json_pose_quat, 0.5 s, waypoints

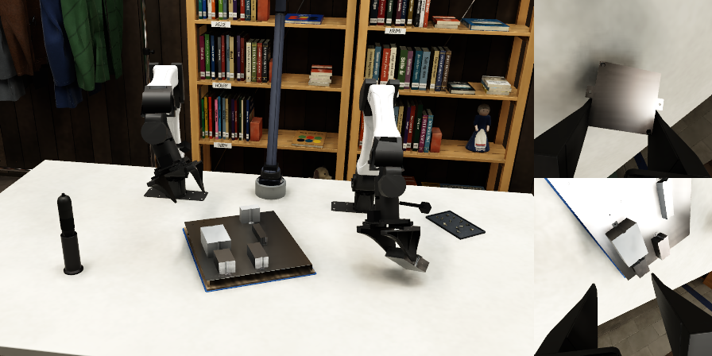R 403 -161 172, 22 41 -88, -16 91 38, 75. L 444 385 68, 42 9 -90, 76 51 40, 74. Camera 1689 208 791, -91 -12 -40, -14 99 2
{"right": {"position": [0.403, -0.161, 0.172], "rotation": [0.126, -0.058, 0.969, 0.205], "gripper": 0.075}, "left": {"position": [0.444, 0.385, 0.068], "rotation": [0.163, 0.475, 0.852, 0.146], "gripper": 0.074}}

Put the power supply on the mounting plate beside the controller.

{"right": {"position": [0.381, -0.114, 0.243], "rotation": [0.185, -0.097, 0.879, 0.428]}, "left": {"position": [0.480, 0.261, 0.112], "rotation": [0.398, 0.481, 0.780, 0.050], "gripper": 0.068}}
